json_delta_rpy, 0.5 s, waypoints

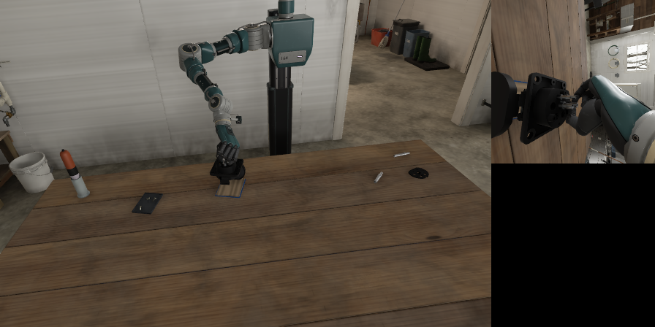R 661 -370 153, 35 -46 -81, 80 60 1, 0, tips 18 35 106, 19 56 107, 7 45 63, -11 43 56, -22 42 51. Base. Camera 1581 -350 761, -83 6 -56, 11 99 -6

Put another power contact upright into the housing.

{"arm": {"position": {"x": -0.5, "y": 0.0, "z": -0.4}, "rotation": {"roll": 0.1, "pitch": 0.3, "yaw": 0.2}, "thumb": {"thumb_x": 0.6, "thumb_y": 5.7, "thumb_z": -2.9}, "index": {"index_x": 1.0, "index_y": -6.0, "index_z": -4.0}, "middle": {"middle_x": 0.0, "middle_y": 0.0, "middle_z": 0.6}, "ring": {"ring_x": -0.2, "ring_y": 0.2, "ring_z": -0.4}, "little": {"little_x": 0.4, "little_y": 0.0, "little_z": 0.8}}, "base": {"forward": 0.4, "left": -0.4, "turn_left": 0.0}}
